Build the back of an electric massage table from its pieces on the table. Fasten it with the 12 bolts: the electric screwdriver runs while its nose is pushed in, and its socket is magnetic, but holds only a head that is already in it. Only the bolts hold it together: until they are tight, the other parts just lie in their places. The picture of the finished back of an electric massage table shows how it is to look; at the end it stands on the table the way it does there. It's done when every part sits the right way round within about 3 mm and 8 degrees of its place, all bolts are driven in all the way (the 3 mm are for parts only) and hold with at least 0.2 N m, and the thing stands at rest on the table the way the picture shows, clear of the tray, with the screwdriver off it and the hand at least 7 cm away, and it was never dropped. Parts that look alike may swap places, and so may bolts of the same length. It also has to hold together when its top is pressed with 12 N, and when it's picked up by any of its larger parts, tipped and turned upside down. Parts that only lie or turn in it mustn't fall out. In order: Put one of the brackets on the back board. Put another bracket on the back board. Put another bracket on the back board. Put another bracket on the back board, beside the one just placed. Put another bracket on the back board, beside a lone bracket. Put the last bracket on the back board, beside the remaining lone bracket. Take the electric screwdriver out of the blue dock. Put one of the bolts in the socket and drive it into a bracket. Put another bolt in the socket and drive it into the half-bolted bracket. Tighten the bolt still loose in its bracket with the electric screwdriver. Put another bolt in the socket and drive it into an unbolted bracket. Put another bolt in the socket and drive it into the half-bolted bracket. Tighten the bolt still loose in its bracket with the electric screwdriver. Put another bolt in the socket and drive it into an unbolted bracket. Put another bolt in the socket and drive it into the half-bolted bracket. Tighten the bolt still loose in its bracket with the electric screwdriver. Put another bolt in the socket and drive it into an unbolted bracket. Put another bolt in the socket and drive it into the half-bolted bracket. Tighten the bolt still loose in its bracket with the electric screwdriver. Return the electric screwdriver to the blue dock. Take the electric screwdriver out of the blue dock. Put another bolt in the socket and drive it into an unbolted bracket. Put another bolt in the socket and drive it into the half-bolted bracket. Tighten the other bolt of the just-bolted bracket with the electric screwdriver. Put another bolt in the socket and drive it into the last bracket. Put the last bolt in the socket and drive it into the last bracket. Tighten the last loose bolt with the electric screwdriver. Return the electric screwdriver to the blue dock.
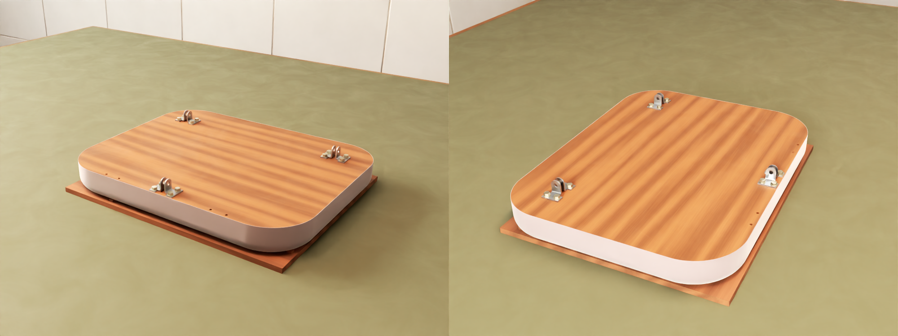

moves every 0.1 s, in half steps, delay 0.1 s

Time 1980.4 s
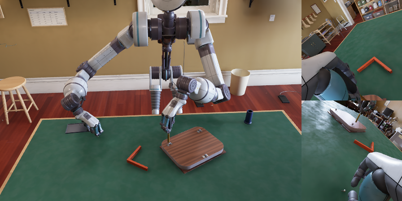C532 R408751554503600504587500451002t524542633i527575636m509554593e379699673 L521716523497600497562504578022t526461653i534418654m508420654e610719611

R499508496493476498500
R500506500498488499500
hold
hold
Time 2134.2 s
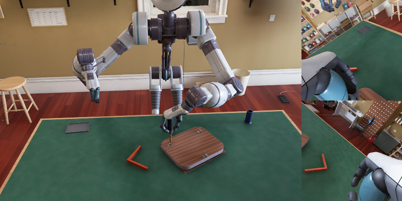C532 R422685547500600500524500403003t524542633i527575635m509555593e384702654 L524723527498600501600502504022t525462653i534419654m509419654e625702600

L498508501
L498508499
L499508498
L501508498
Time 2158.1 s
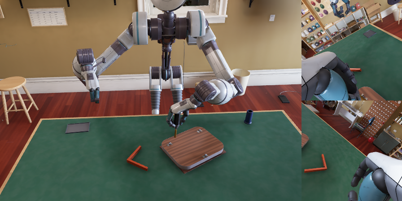C532 R422686546501600500524499403003t524542633i527575635m509555593e385702654 L534713528491599506599508514022t526462653i534419654m508420654e627705604

L599484543512470515500
L601488545512470513500
L601488545511470511500
L602488547509470510500
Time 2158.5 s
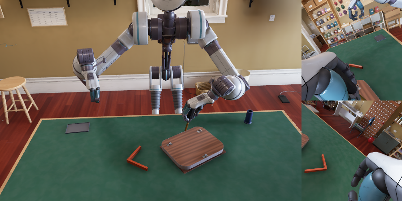C532 R422685546501600499524499403003t524542633i527575635m509555593e385702654 L554710537479597510592516536022t526462653i534419654m508420654e643709620

L602486547508470508500
L598488546507470504500
L598490546507472502500t499474491
L598490548506472498500
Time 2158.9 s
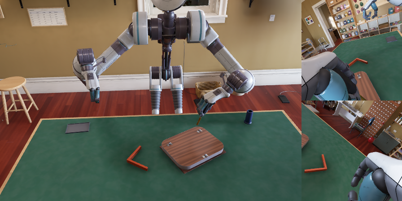C532 R422685546501600499524499403003t524542633i527575635m509555593e385702654 L576707548471595509580518558022t526462653i534419654m508420654e663708645

L601490549505474496500e564474597
L601490551503476495500
L601492551503478495500
L599490550502478493500
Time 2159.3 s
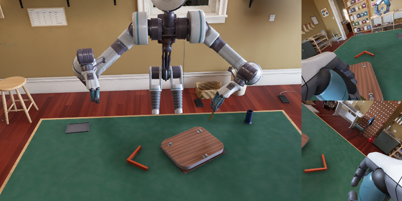C532 R422685546501600499524499403003t524542633i527575635m509555593e385702654 L597705558472596506568515571022t526462653i534419654m508420654e675701666

L598490548504480491500e543458590
L598490548503484489500
L596490548501486487500
L596492548500488485500e515480577
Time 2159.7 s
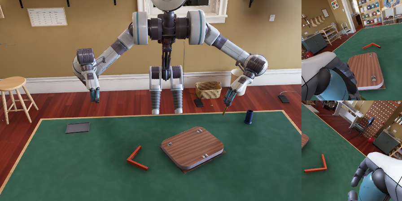C532 R422685546501600499524499403003t524542633i527575635m509555593e385702654 L618703568478597503559511580022t526462653i534419654m508420654e683694684

L596494548500490485500
L598496548500492485500
L598498548500494484500
L598500546500496484500
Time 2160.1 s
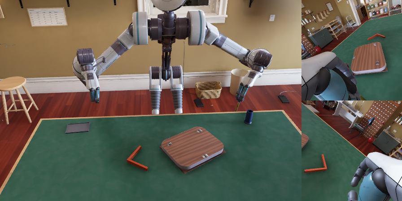C532 R422685546501600499524499403003t524542633i527575635m509555593e385702654 L635702576486599501555507583022t526462653i534419654m508420654e683693696

L588502542500498485500
L579506538501500487500
L560508531499500490500
L541508520500500492500
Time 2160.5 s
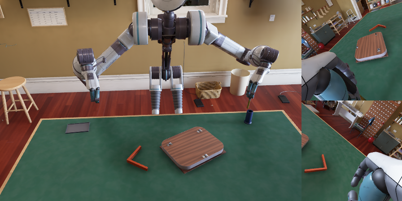C532 R422685546501600499524499403003t524542633i527575635m509555593e385702654 L654703585495600499554503584022t526462653i534419654m508420654e680694708

L522506511
hold
hold
hold
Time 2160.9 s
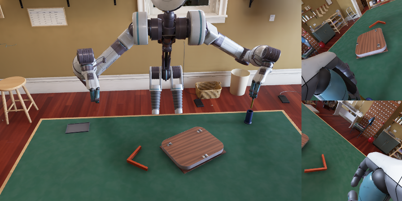C532 R422685546500600500524499403003t524542633i527575635m509555593e385702654 L657704587497600499554502584022t526462653i534419654m508420654e679695710

Lt500474491
hold
hold
L500498500
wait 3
Lt498474491
L500504500
L498512501
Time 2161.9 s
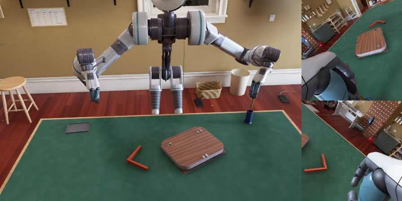C532 R422685546500600500524500403003t524542633i527575635m509555593e385702654 L657704587497600499554502584022t526462653i534419654m509420654e679695710

L498524499
L498534499499500498500
L499544498
L499552498
